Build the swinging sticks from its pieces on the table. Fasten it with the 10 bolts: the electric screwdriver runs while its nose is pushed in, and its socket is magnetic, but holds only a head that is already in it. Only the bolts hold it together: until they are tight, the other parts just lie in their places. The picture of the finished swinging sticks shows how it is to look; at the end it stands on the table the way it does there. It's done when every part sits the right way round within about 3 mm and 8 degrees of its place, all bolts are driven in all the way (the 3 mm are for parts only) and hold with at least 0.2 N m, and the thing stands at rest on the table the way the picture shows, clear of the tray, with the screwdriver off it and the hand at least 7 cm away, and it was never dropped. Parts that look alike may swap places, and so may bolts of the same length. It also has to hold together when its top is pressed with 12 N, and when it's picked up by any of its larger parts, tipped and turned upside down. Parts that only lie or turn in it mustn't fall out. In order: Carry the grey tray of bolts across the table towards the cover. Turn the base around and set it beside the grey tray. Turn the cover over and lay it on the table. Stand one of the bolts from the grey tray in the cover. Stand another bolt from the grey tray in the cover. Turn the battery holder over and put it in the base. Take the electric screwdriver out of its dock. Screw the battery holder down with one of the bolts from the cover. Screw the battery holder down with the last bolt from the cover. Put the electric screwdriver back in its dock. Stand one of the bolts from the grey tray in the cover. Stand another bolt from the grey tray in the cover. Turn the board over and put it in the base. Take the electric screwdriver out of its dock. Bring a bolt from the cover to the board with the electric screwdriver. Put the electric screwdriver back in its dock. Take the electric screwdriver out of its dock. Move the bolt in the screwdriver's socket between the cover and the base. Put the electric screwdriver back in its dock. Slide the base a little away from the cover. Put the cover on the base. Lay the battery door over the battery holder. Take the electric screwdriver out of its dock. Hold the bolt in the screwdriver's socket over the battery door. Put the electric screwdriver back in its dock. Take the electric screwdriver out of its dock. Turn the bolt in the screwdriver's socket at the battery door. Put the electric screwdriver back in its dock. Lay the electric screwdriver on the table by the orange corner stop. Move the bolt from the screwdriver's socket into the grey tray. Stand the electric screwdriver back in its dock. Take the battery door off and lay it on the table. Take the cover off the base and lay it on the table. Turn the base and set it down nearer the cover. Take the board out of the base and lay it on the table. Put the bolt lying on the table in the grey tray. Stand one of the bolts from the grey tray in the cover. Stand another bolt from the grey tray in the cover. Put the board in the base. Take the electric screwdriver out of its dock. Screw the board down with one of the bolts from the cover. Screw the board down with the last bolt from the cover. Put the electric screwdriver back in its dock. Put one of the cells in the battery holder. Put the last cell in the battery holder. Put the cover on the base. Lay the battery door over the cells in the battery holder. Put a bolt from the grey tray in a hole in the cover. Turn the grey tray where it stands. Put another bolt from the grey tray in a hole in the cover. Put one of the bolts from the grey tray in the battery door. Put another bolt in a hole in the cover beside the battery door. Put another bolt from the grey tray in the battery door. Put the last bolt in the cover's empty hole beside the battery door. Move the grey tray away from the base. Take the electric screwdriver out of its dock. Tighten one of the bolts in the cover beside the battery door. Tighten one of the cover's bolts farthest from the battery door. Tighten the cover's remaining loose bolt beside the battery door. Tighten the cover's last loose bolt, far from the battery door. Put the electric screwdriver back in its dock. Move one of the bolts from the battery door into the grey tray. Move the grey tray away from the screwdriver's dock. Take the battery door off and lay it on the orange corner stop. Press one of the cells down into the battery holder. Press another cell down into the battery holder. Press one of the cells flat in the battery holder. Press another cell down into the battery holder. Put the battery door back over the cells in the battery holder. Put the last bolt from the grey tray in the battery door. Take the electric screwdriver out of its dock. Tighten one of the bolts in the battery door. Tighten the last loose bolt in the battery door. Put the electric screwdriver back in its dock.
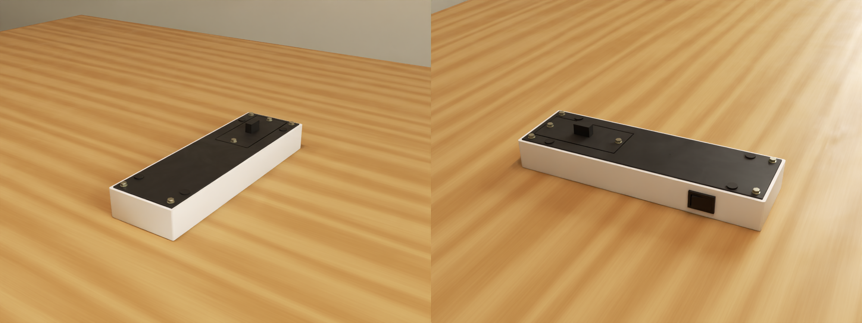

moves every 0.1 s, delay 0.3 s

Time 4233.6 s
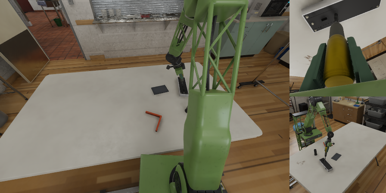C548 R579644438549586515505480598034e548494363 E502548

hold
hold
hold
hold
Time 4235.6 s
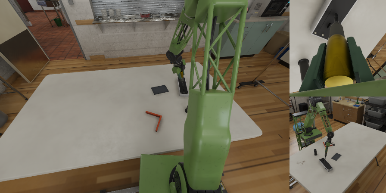C548 R578644438546589506562463569034e550494364 E502548

R500501501
R499500501500500500500
hold
R501502500
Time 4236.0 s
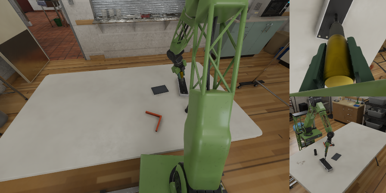C548 R578645437544590504573462557034e550495364 E502548

hold
hold
hold
hold
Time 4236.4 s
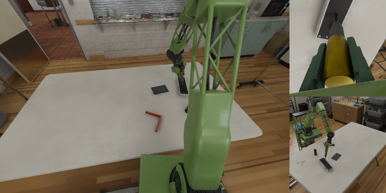C548 R578645437544590504573461556034e550495364 E502548

hold
hold
hold
hold
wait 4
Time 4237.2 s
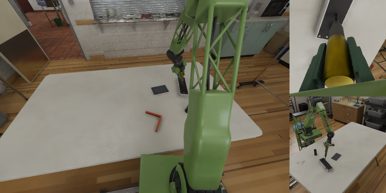C548 R578645437544590504573461556034e550495364 E502548

hold
hold
hold
hold
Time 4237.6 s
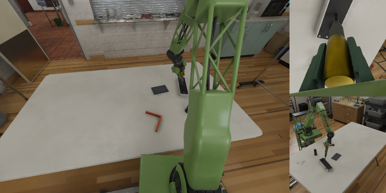C548 R578645437544590504573461556034e550495364 E502548

hold
hold
hold
hold
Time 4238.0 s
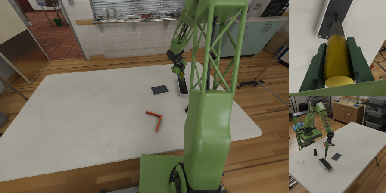C548 R578645437544590504573461556034e550495364 E502548

hold
hold
hold
hold
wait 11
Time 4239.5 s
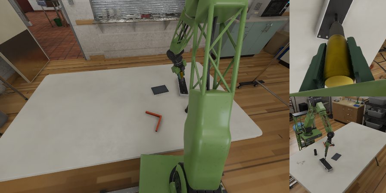C548 R578645437544590504573461556034e550495364 E502548

hold
hold
hold
hold
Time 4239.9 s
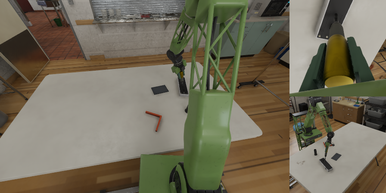C548 R578645437544590504573461556034e550495364 E502548

hold
hold
hold
hold
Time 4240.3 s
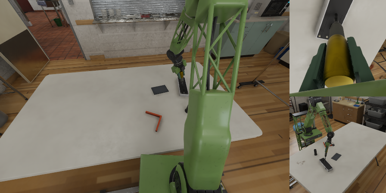C548 R578645437544590504573461556034e550495364 E502548

R500500500
R499498500
R498497500
R497495500
R496493501
R495493502
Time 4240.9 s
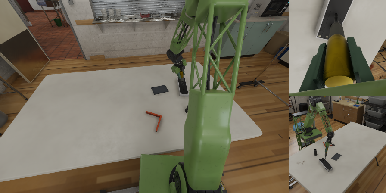C548 R578644437544590504573461556034e550495364 E502548

R496495503
R498497502
hold
hold
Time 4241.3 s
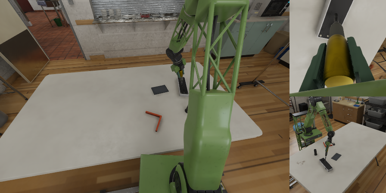C548 R576642438544590504573462557034e549494363 E502548

hold
hold
hold
hold
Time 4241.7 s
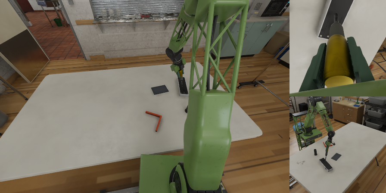C548 R576642438544590504573462557034e549494362 E502548

hold
hold
hold
hold
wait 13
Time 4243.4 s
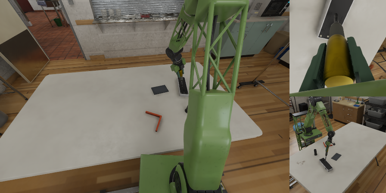C548 R576642438544590504573462557034e549494362 E502548

hold
hold
hold
hold
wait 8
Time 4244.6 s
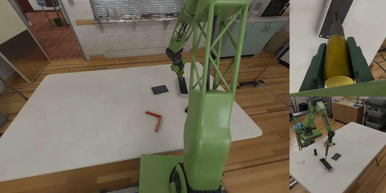C548 R576642438544590504573462557034e549494362 E502548

hold
hold
hold
hold
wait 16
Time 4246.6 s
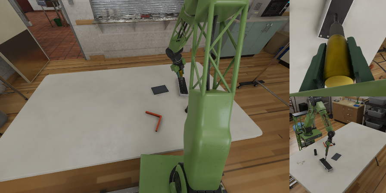C548 R576642438544590504573462557034e549494362 E502548

hold
hold
hold
hold
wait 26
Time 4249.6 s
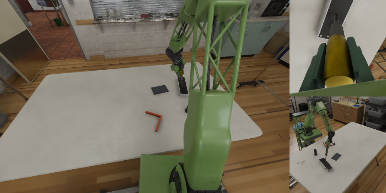C548 R576642438544590504573462557034e549494362 E502548

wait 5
R500498500500499500500
R502495501498496501500
R505493502496492503500
R508495503494488504500
R510497504492484505500
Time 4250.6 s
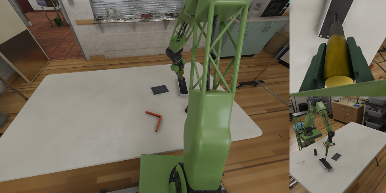C548 R576642438544590505573462557034e549493362 E502548

R511498504492482506500
R512497504492482507500
R512495505493482507500
R512496505493481507500
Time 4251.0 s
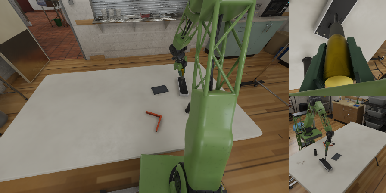C548 R579640440537593504563472573034e553493361 E502548

R512495504494480507500
R511495504494481507500
R510495503495482506500
R509496503497485505500
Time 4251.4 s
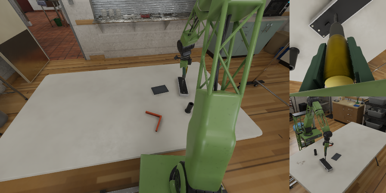C548 R584638442526597502541487590034e560493361 E502548

R507496502498489504500
R504497501498493503500
R502499501499496501500
R501499500
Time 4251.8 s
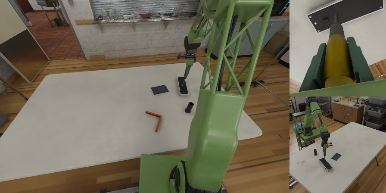C548 R589636443516599501516497599034e566493361 E502548

hold
hold
hold
hold
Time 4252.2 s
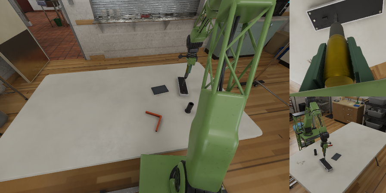C548 R590636444514599500509498600034e567494361 E502548

hold
hold
hold
hold
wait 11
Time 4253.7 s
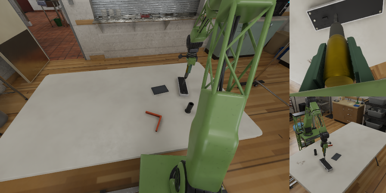C548 R590636444514599500509498600034e567494361 E502548

hold
hold
hold
hold
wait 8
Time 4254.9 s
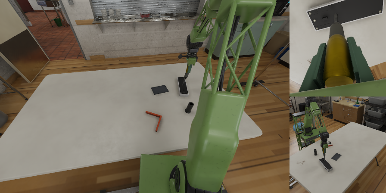C548 R590636444514599500509498600034e567494361 E502548

hold
hold
hold
hold
hold
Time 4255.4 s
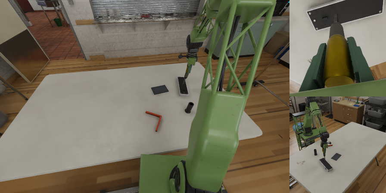C548 R590636444514599500509498600034e567494361 E502548

hold
hold
hold
hold
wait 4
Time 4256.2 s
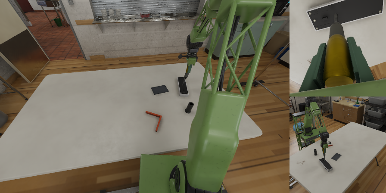C548 R590636444514599500509498600034e567494361 E502548

hold
hold
hold
hold
hold
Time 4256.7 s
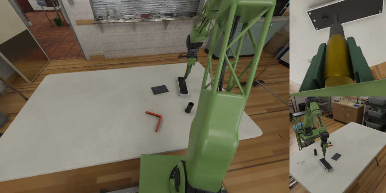C548 R590636444514599500509498600034e567494361 E502548

hold
hold
hold
hold
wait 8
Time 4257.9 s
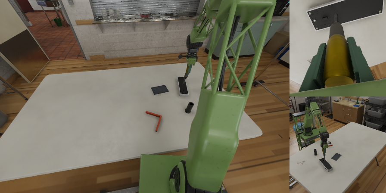C548 R590636444514599500509498600034e567494361 E502548

hold
hold
hold
hold
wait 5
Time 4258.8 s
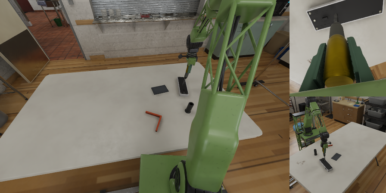C548 R590636444514599500509498600034e567494361 E502548

hold
hold
hold
hold
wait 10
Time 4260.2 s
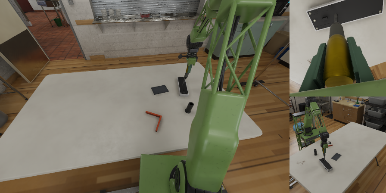C548 R590636444514599500509498600034e567494361 E502548

hold
hold
hold
hold
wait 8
